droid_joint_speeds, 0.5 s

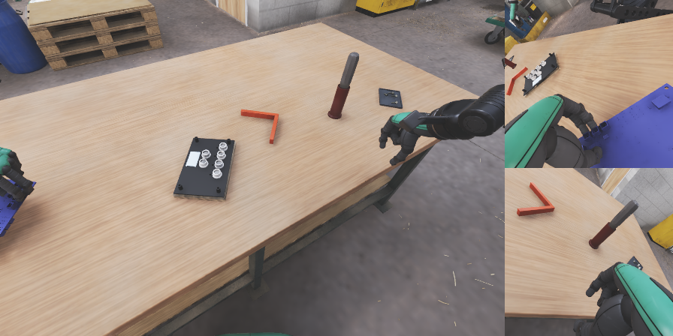R joints 64 78 -66 109 61 -50 33, 528 -340 112, 0 0 -100, 100 9 0, 23, tips 15 20 125, 15 73 125, 6 43 74, -10 41 66, -21 39 59. L joints 81 66 -87 46 122 -92 -119, 455 534 73, 1 8 -100, 9 99 8, 24, tips 16 -27 124, 24 -66 126, 6 -66 125, -10 -43 56, -22 -42 51. Torso joints 231. Base. Head -1 42. Camera 143 -2 518, 64 -2 -77, -2 -100 0

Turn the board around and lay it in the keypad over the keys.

[0.00, 0.00, 0.00, 0.00, 0.00, 0.00, 0.00, 0.76, 0.000, 0.000, 0.000, 0.000, 0.000, 0.000, 0.000, 0.000, 0.000, 0.000, 0.000, 0.000, 0.000, 0.000, 0.000, 0.04, 0.02, 0.02, 0.03, -0.03, -0.04, 0.04, 0.90, 0.000, 0.000, 0.000, 0.000, 0.000, 0.000, 0.000, 0.000, 0.000, 0.000, 0.000, 0.000, 0.000, 0.000, 0.000, 0.000, 0.000, 0.000, 0.000, 0.00, 0.00]
